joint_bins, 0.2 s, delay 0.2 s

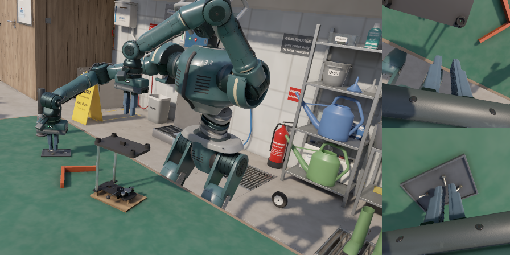R joints 58 56 -75 78 -108 82 -26, 470 -409 792, -9 -10 -99, 75 -67 0, 9. L joints 141 -7 -130 98 -31 55 81, 373 -46 1038, 0 1 -100, 28 -96 -1, 16. Torso joints 403. Base. Camera 1056 824 1348, -73 -62 -30, -67 73 13

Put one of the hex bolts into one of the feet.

128 128 128 128 128 128 128 22 121 123 139 118 119 136 185 37 128 128 128 128
